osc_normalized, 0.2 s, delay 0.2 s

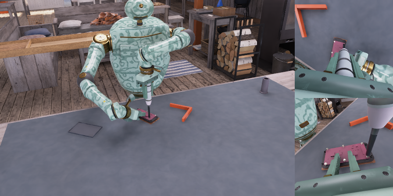R 513 -84 793, -54 69 -49, 78 63 1, 23. L 562 -49 926, -1 0 -100, 62 -79 0, 31. Base. Camera 1671 -249 1503, -87 15 -47, 20 98 -5

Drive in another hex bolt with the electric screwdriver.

[0.000, 0.000, 0.000, 0.000, 0.000, 0.000, 0.58, -0.001, 0.001, -0.036, 0.000, 0.000, 0.000, 0.61, 0.000, 0.000, 0.000]
